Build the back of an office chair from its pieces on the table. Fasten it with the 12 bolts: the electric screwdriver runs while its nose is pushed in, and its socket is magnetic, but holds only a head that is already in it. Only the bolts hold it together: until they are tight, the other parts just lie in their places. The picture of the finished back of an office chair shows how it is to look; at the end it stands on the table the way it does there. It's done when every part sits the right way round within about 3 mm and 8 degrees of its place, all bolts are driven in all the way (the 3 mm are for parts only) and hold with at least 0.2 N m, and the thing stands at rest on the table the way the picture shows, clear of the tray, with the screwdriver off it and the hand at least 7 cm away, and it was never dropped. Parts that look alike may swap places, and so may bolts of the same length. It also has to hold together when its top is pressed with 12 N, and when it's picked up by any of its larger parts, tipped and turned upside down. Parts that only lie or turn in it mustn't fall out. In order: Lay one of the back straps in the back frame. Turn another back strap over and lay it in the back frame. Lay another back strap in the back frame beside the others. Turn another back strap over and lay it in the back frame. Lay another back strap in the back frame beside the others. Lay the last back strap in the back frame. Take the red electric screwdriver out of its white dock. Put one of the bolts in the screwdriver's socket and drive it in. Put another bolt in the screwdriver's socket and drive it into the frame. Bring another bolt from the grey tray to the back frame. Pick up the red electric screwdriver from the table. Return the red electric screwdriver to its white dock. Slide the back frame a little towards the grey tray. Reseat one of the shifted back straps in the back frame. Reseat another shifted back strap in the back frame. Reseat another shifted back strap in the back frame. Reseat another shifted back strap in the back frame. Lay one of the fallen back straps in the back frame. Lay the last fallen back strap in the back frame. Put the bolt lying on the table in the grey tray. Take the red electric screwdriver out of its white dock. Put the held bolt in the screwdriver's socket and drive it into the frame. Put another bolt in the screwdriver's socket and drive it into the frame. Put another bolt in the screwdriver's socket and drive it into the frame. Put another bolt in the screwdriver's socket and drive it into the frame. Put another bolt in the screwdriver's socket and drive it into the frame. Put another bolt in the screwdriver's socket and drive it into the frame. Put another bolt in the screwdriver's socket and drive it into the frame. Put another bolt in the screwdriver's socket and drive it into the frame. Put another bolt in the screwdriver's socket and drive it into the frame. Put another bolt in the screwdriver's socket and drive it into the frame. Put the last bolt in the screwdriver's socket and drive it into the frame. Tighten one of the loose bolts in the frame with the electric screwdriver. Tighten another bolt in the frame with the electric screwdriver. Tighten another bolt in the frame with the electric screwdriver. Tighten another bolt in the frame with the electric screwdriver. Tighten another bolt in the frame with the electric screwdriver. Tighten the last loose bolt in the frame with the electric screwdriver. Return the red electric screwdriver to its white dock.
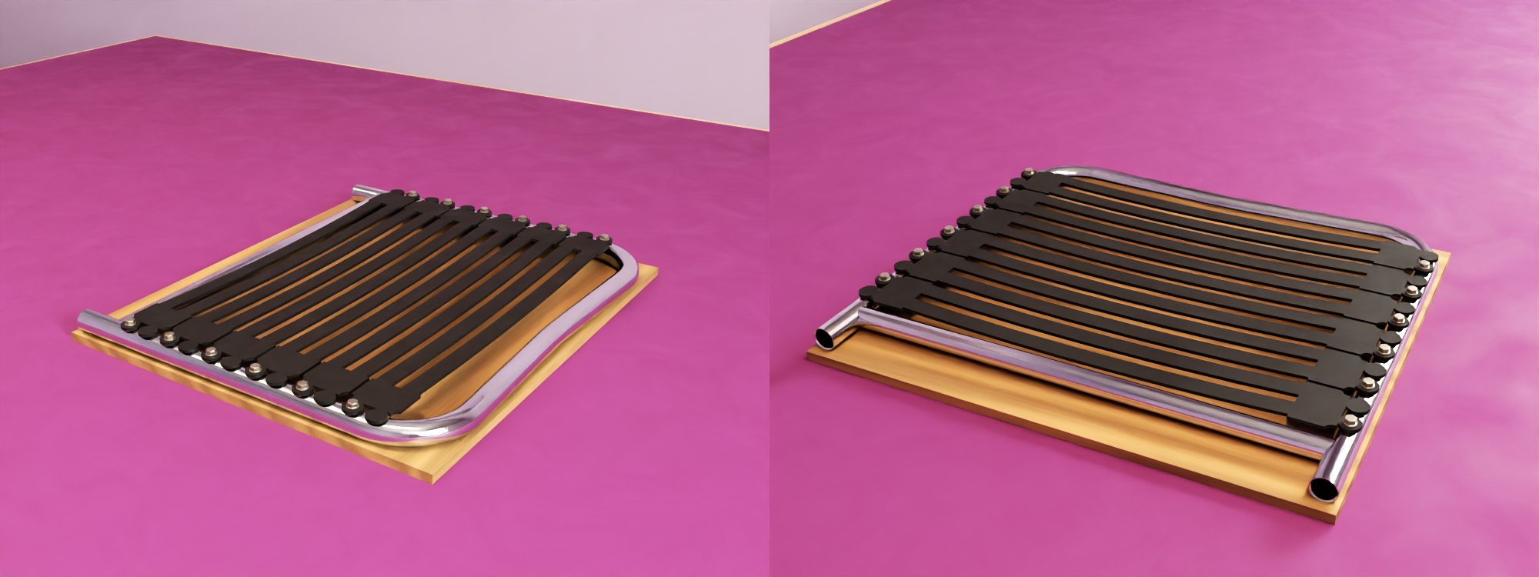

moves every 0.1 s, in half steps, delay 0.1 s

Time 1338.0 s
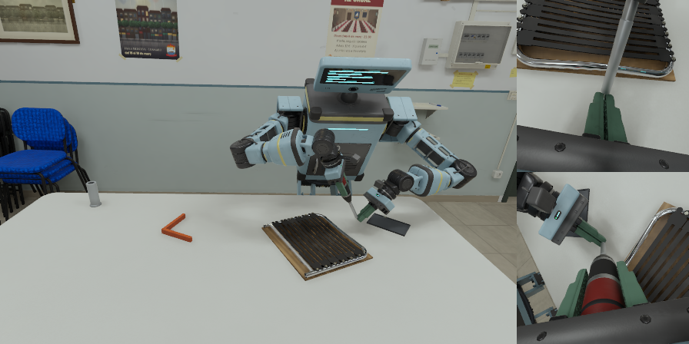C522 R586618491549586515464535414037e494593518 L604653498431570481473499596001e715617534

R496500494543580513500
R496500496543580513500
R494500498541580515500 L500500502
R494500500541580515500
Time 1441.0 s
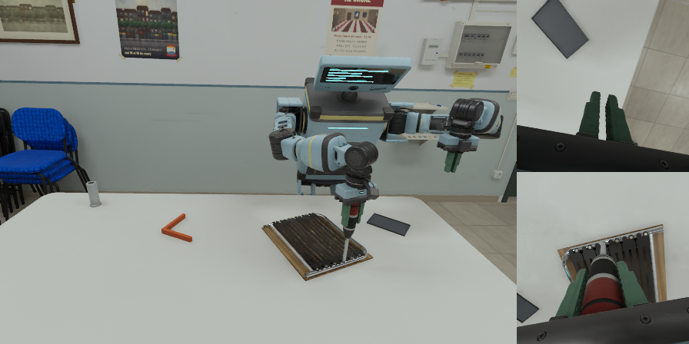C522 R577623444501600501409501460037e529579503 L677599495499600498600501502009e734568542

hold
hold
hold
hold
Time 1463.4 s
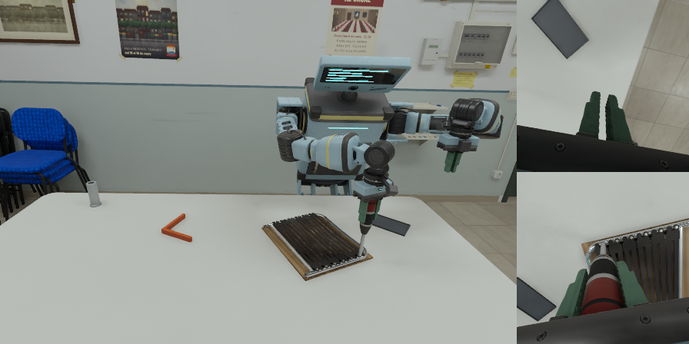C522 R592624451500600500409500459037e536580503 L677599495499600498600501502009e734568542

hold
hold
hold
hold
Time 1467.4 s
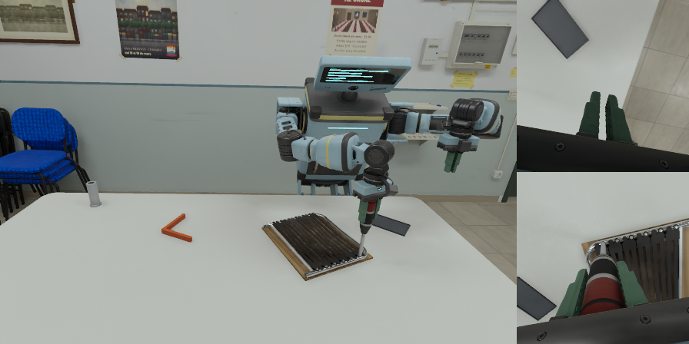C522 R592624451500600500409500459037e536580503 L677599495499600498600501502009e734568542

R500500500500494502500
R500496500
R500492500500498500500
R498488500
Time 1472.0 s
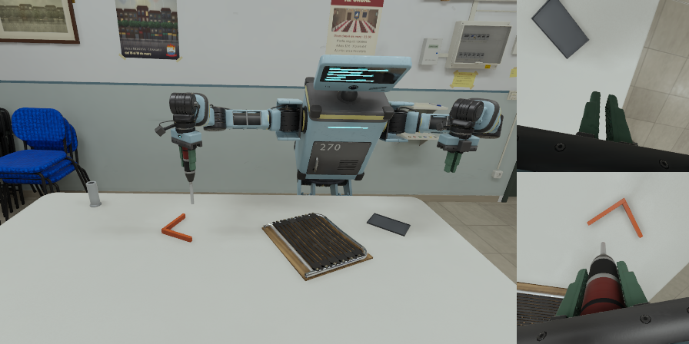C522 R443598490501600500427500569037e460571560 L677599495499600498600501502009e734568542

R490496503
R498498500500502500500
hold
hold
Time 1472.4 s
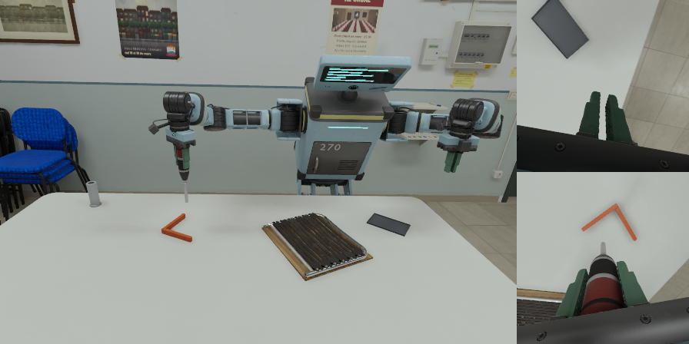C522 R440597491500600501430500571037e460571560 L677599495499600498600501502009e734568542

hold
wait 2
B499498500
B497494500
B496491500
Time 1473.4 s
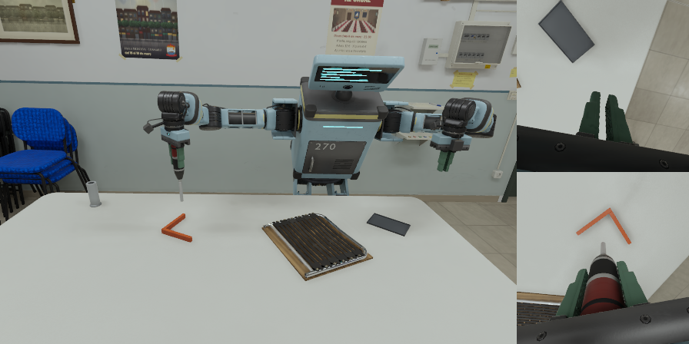C522 R434597494500600501430500571037e455571562 L671599497499600499600501502009e729568544

B489478500
B488476500
R500496502 B487474500
B486471500
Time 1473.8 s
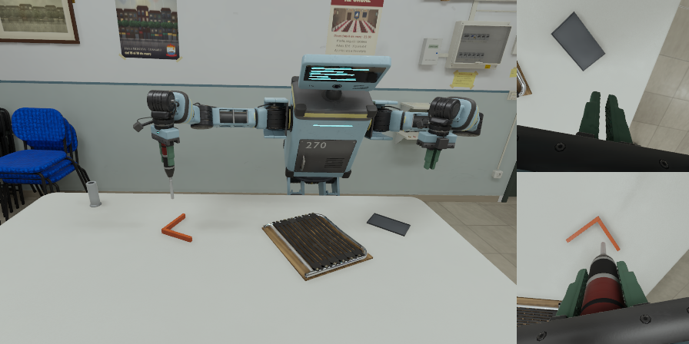C522 R424597499500600501430500571037e445571567 L660599502499600498600501502009e719568549

B485469500
B485468500
B484466500
B483464500
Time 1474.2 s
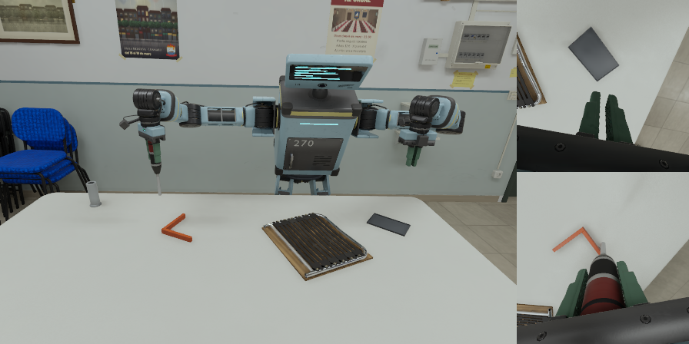C522 R410597505500600501430500571037e431571573 L646599509499600498600501502009e706568555

B483464500
B482463500
B482462500
B482461500
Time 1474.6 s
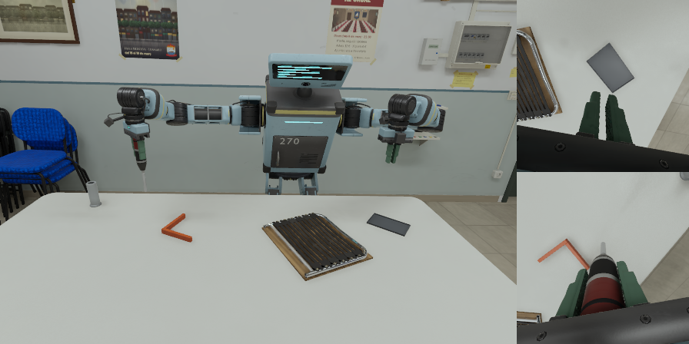C522 R393597513500600501430500571037e415571581 L630599516499600498600501502009e690568563

B481461500
B481462500
B481462500
B482462499
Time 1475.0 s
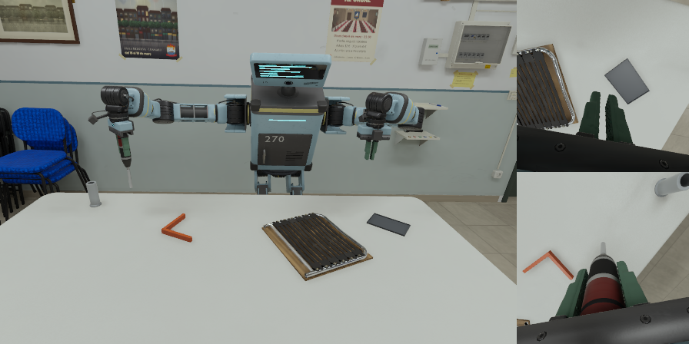C522 R376597521500600501430500571037e398571589 L612599525499600498600501502009e672568571

B482462500
B483463500
B483464500
B483466500
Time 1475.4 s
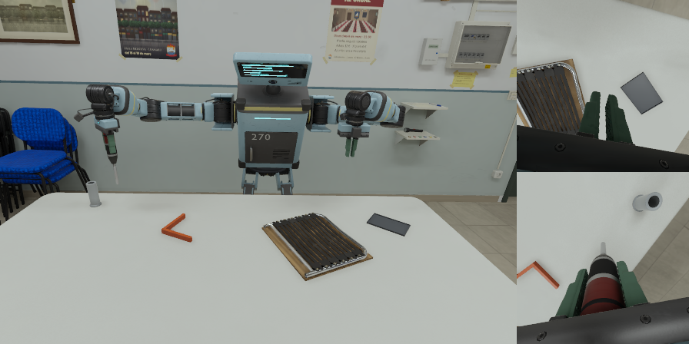C522 R359597529500600501430500571037e381571597 L596599532499600498600501502009e655568578

B484468500
B485469500
B486471500
B487473500
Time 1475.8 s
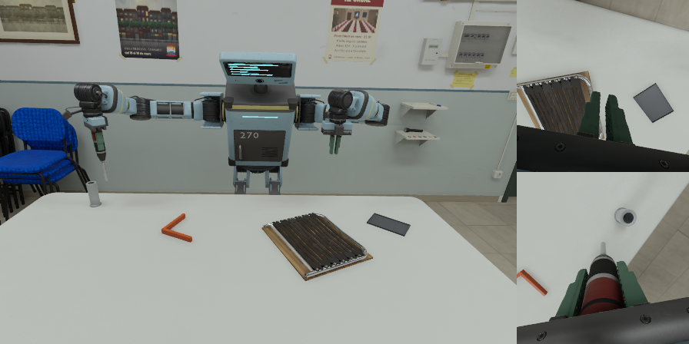C522 R345597536500600500430500571037e366571604 L581599539499600498600501502009e641568586

B488475500
B490478500
B491480500
B492482500
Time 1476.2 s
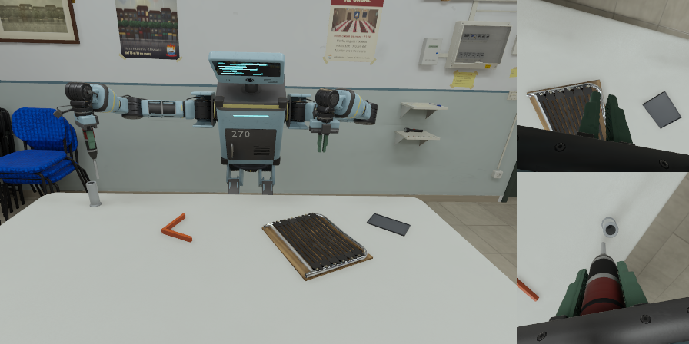C522 R334597541500600500430500571037e355571609 L571599544499600498600501502009e630568591

B493485500
B494488500
B495491500
B497494500
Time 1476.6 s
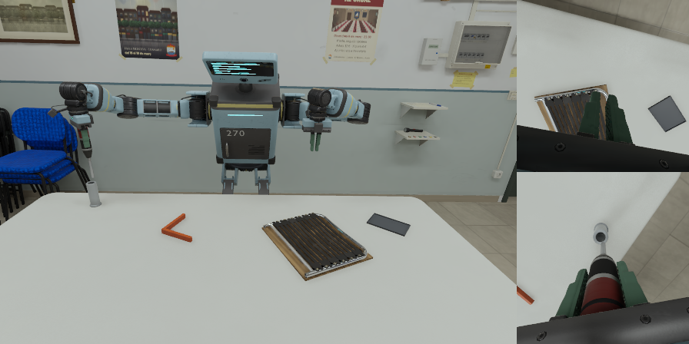C522 R327597544500600501430500571037e348571612 L564599547499600498600501502009e623568594

hold
hold
hold
hold
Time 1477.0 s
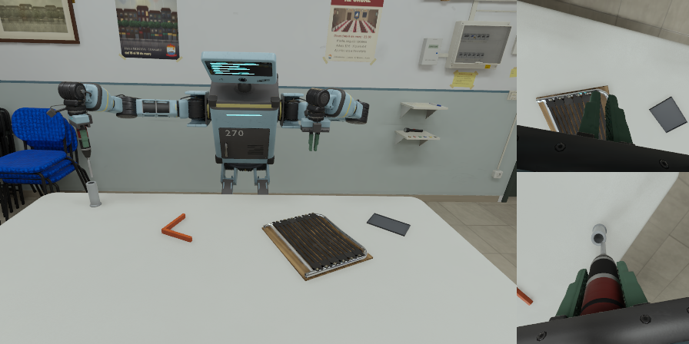C522 R327597544500600501430500571037e347571613 L563599547499600498600501502009e621568595

hold
hold
hold
hold
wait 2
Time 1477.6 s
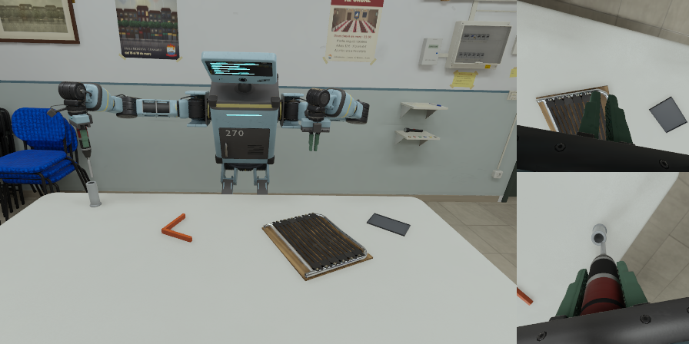C522 R327597544500600501430500571037e347571613 L563599548499600498600501502009e621568595

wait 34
R500500498
R500506494
R499516490
R499528488
R499544488
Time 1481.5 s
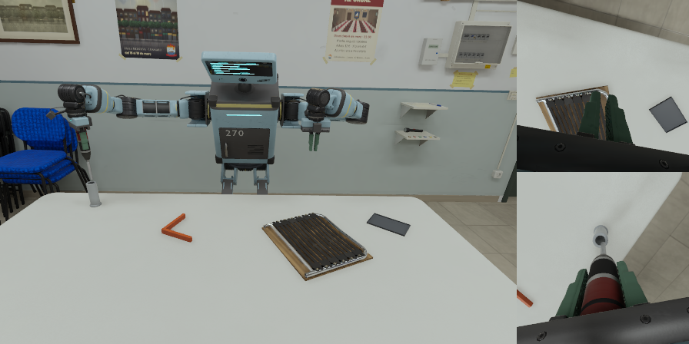C522 R326600543500600501430500571037e347571612 L563599548499600498600501502009e621568595

R499560488
R501568492
R502566498
R500556500
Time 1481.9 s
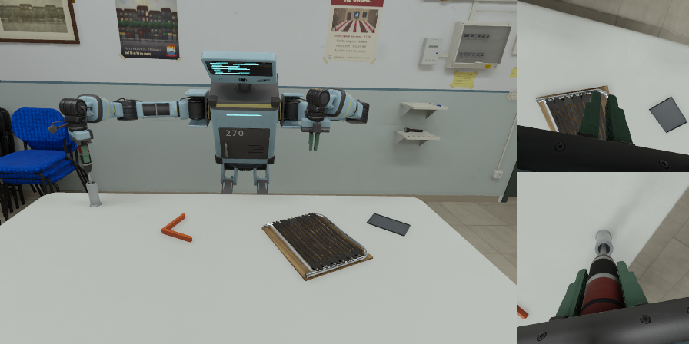C522 R326614540500600501430500571037e347574613 L563599547499600498600501502009e621568595

R502542500
R502528500
R500516502
R500508502
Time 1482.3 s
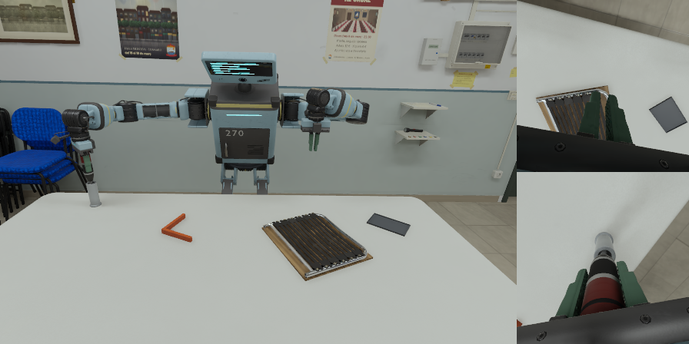C522 R327623540500600500430500571037e346577614 L563599548499600498600501502009e621568595

hold
R500498500
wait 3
R500500502
R500504502
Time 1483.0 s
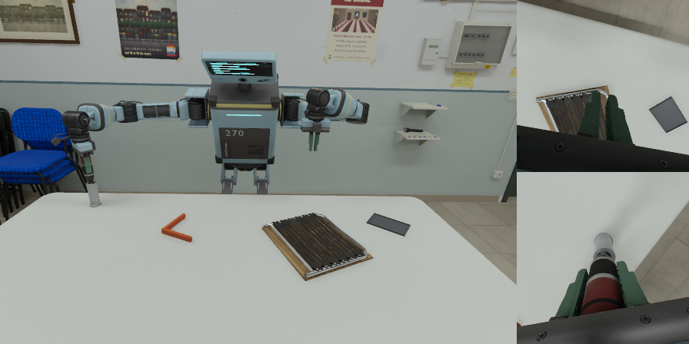C522 R326624540500600501430500571037e346577614 L563599548499600498600501502009e621568595

R498506500
R500504500
R500502500
R500502502
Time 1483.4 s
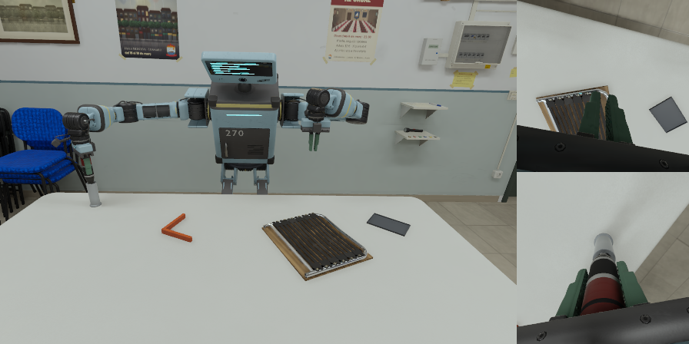C522 R326626540500600500430500571037e346577615 L563599548499600498600501502009e621568595

hold
hold
R500498500
R500500500
hold
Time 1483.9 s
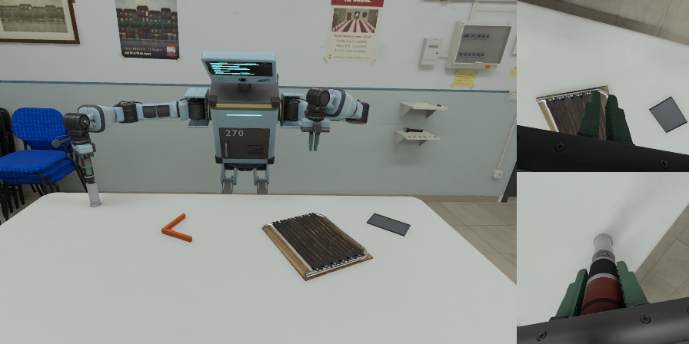C522 R326627541500600501430500571037e346577615 L563599548499600498600501502009e621568595

hold
R500498500
R500500500
hold
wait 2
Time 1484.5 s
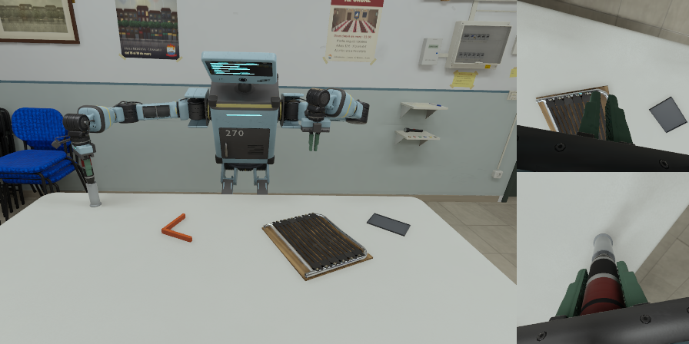C522 R326627541500600501430500571037e346578615 L563599548499600498600501502009e621568595

hold
Re502520500
R500500500500500500525
hold
hold
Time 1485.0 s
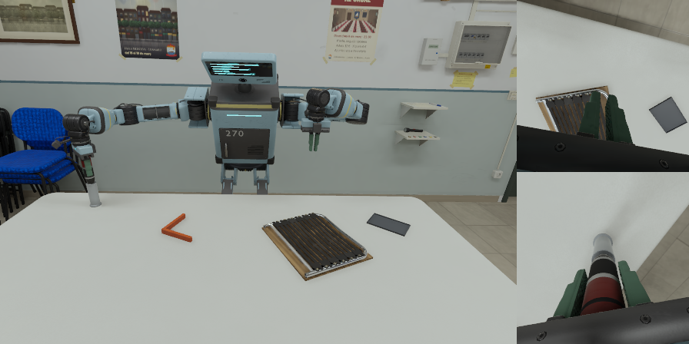C522 R326627541500600501430500571048e346580614 L563599548499600498600501502009e621568594

hold
R500500500
R500492500
R502478500
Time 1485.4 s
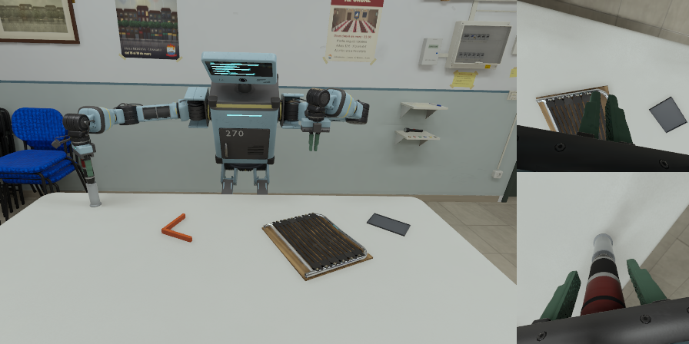C522 R326627541500600501430500571062e346580614 L563599548499600498600501502009e621568594

R502458498
R502440498
R502424498
R500414500
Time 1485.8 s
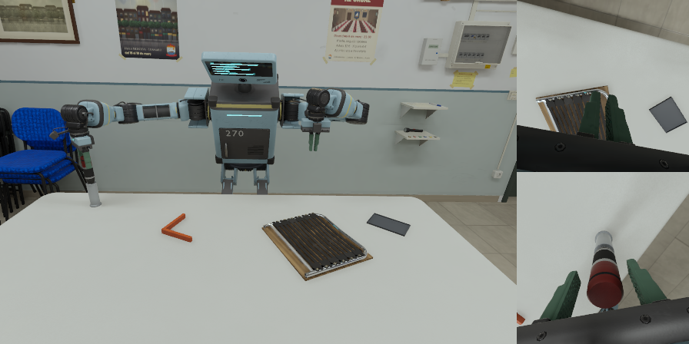C522 R326616540500600501430500571062e346579613 L563599548499600498600501502009e621568594

R500420500
R500434498500500500500
R500454498
R500470500
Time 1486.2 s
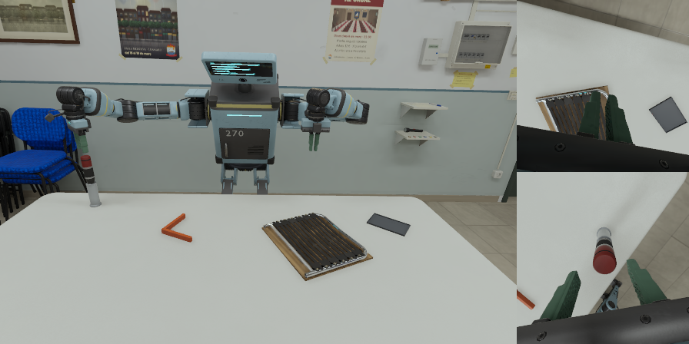C522 R326600540500600500430500571062e348575608 L563599548499600498600501502009e621568594

hold
R500496500
hold
hold
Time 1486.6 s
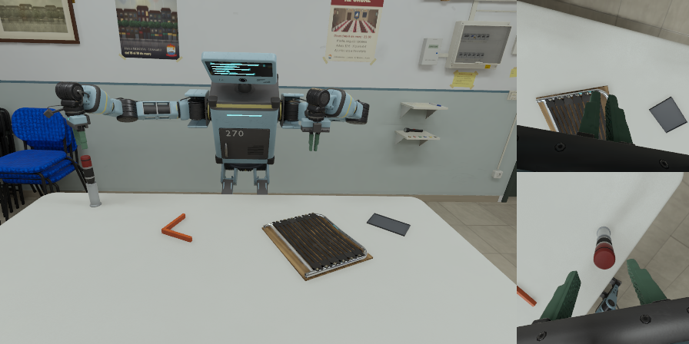C522 R326597540500600500430500571062e349573607 L563599548499600498600501502009e621568594

hold
hold
hold
hold
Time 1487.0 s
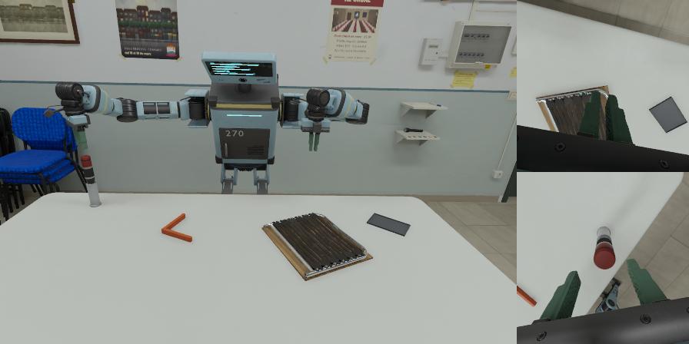C522 R326597540500600500430500571062e349573607 L563599548499600498600501502009e621568594

hold
hold
hold
hold
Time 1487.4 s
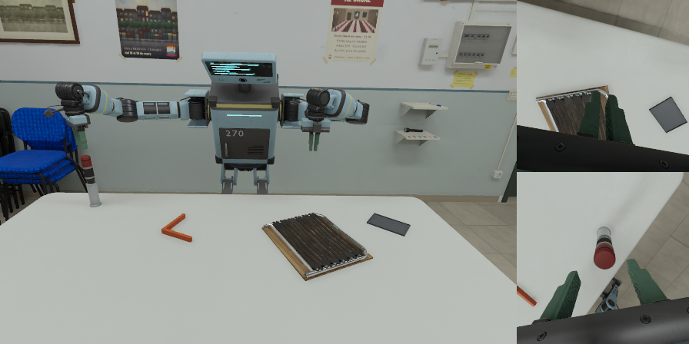C522 R326597540500600500430500571062e349573607 L563599548499600498600501502009e621568594

done
